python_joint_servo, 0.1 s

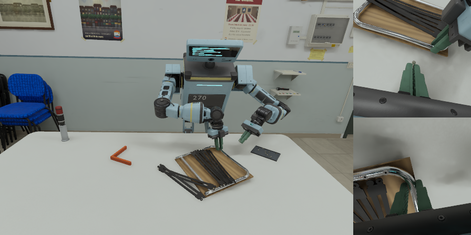R joints 102 14 -87 97 -114 81 -121, 484 27 44, 14 15 -98, -41 91 9, 16. L joints 61 52 -41 122 -109 57 -11, 489 149 93, 35 -65 -67, -87 -49 2, 2. Torso joints 377. Base. Camera 1504 -263 654, -92 3 -38, 3 100 2
right.servo_j([1.777, 0.250, -1.511, 1.699, -1.984, 1.417, -2.119])
right.gripper.move(0.016)
left.servo_j([1.072, 0.913, -0.717, 2.122, -1.905, 0.999, -0.190])
left.gripper.move(0.002)
torso.move(0.377)
base.move(0.000, 0.000, 0.000)

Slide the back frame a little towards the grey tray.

right.servo_j([1.774, 0.224, -1.526, 1.706, -1.996, 1.433, -2.084])
right.gripper.move(0.000)
left.servo_j([1.072, 0.914, -0.717, 2.123, -1.905, 0.999, -0.190])
left.gripper.move(0.000)
base.move(0.000, 0.000, 0.001)
